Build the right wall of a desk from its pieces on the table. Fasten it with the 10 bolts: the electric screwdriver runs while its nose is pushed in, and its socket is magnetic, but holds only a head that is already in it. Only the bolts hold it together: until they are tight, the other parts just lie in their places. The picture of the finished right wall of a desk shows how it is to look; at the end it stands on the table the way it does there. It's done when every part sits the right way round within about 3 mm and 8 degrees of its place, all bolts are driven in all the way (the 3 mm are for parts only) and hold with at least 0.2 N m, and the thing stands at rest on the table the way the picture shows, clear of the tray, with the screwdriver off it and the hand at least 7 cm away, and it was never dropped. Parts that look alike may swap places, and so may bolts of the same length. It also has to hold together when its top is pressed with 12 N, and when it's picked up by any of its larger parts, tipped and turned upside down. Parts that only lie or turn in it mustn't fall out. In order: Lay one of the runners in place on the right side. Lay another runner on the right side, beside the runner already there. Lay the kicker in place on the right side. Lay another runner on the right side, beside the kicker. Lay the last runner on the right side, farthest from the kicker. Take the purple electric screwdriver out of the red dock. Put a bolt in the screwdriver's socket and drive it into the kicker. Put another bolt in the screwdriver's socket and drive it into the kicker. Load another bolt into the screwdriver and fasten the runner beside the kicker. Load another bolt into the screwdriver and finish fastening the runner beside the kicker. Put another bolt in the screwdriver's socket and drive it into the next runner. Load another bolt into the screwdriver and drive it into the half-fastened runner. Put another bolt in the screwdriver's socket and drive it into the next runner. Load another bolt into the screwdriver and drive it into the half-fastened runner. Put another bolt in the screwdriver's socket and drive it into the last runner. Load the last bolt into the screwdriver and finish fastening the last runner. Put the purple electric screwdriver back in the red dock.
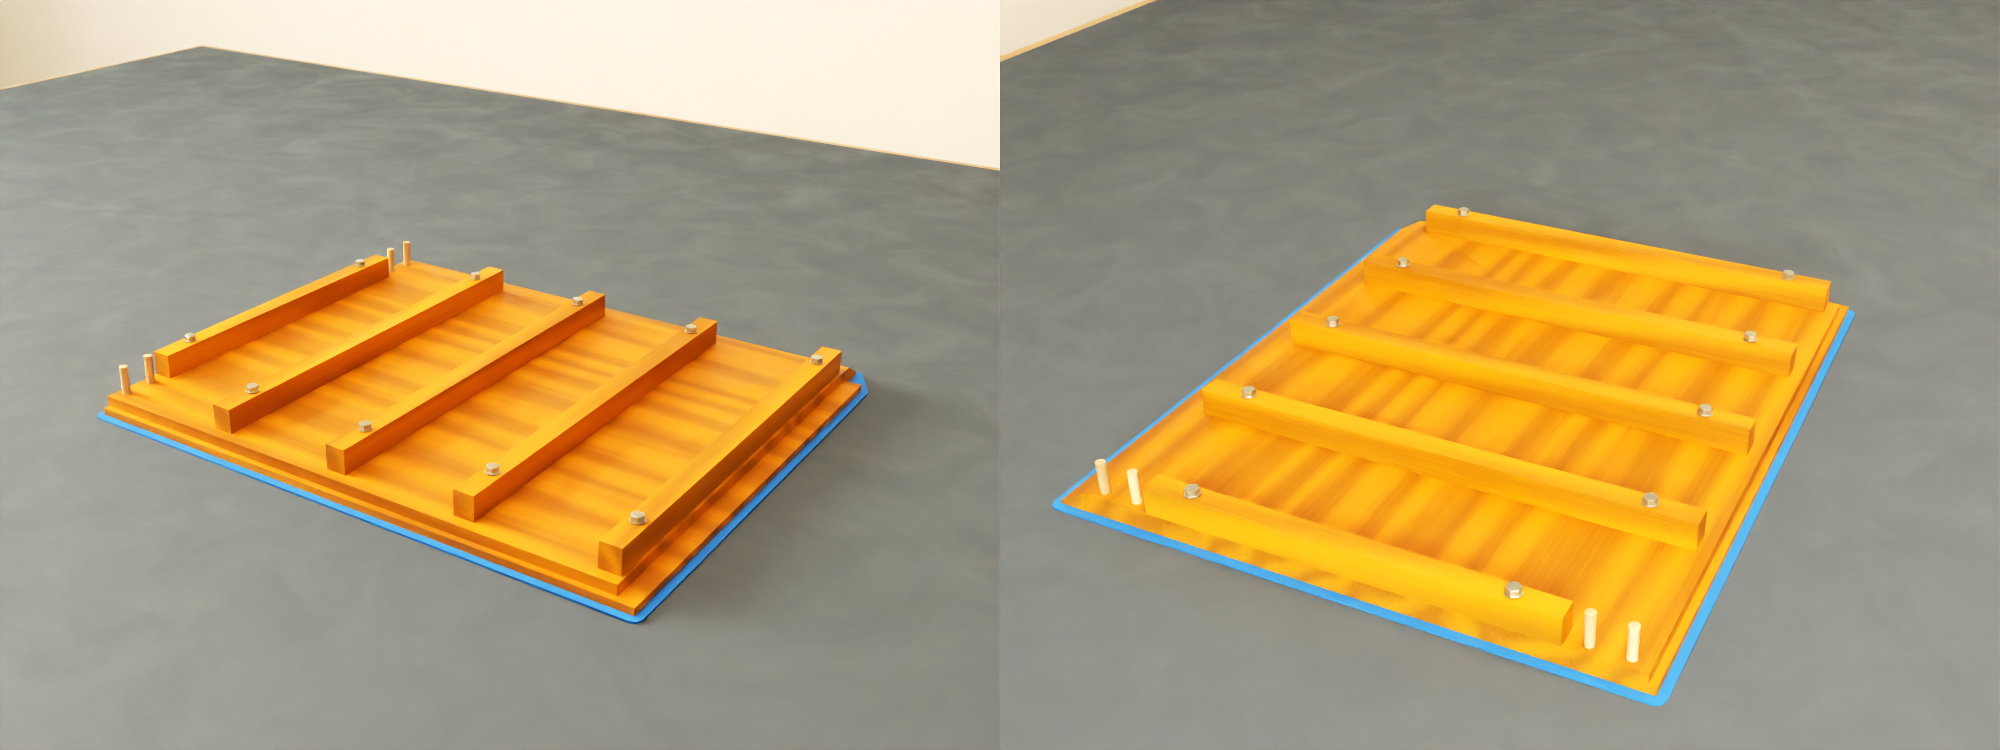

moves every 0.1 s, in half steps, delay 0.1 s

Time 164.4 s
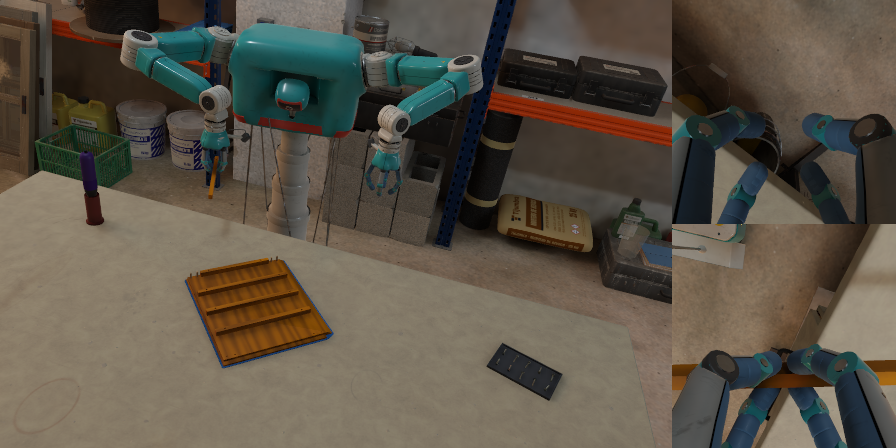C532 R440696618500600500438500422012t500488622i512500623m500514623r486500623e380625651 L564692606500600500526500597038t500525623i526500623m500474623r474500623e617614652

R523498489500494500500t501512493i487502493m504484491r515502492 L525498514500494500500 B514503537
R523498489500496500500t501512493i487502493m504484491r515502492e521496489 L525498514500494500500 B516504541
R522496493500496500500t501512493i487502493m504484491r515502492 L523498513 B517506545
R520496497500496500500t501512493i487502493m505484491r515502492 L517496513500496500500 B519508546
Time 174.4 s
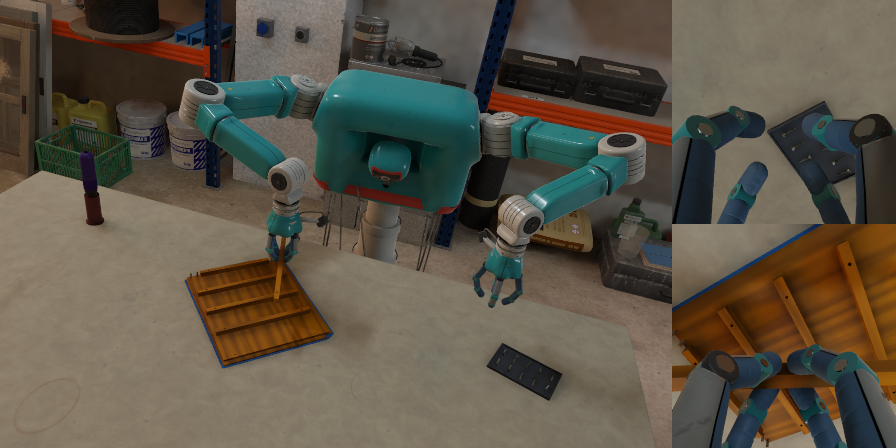C532 R494697518500600500428500431011t500488622i512500623m500513623r486500623e439624561 L615692489501600500538500593038t500525623i526500623m500474623r474500623e675614522

Ri487502493m506484491r514505493
Ri487502493m506484491r514505493
Ri487502493m506484491r514505493
Ri487502493m506484491r514505492
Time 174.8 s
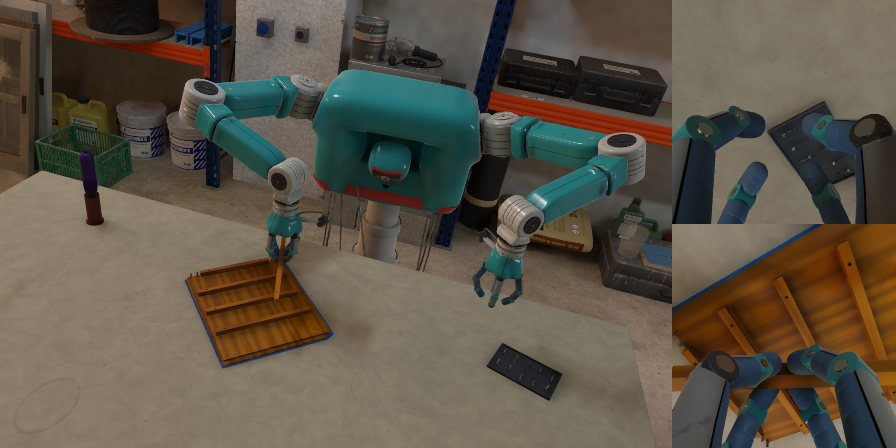C532 R494697518500600500428500431011t500488622i512500623m500513623r486500623e439624561 L615692489501600500538500593038t500525623i526500623m500474623r474500623e675614522

Ri487502493m506484491r514505492
Ri487502493m506484491r514505493
Ri487502493m506484491r514505493
Ri487502493m506484491r514505493
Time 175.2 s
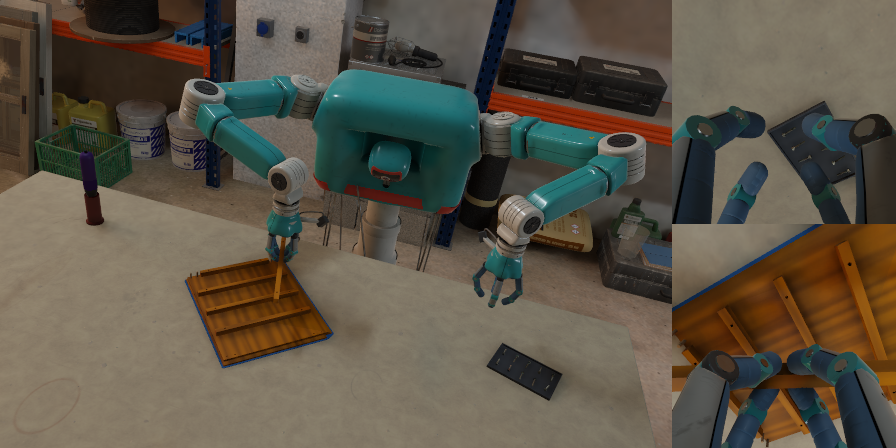C532 R494697518500600500428500431011t500488622i512500623m500513623r486500622e439624561 L615692489501600500538500593038t500525623i526500623m500474623r474500623e675614522

R502498498500504500500i487502493m506484491r514506493 L502498500500496500500
R505502490500510500500i487502493m506484491r514506493 L508502495500488500500
R510508475500522500500i487502493m506484491r514506493 L517506485498474498500
R513514455500538500500t501511494i487502493m506484491r514506493 L528510476496458498500
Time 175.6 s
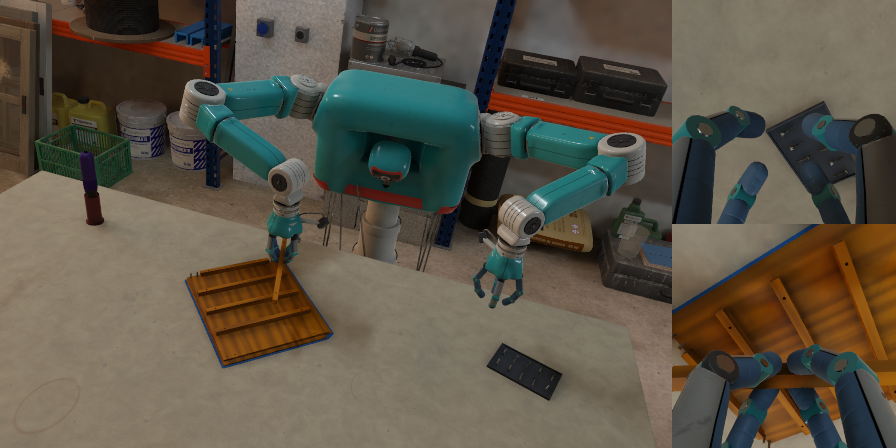C532 R495697516500600500424500435011t500488622i512500623m500513623r486500623e441625559 L617692488501600500532500595038t500525623i526500623m500474623r474500623e676615522

R516518441500548500500i487502493m506484491r514506493 L534516470496448498500
R518518435500554502500i487502493m506484491r514506493 L538518468496444498500
R518520433498556502500i487502493m506484491r514506493 L538518468494440498500
R518524431498556500500i487502493m506484491r514506493 L538518468494440498500
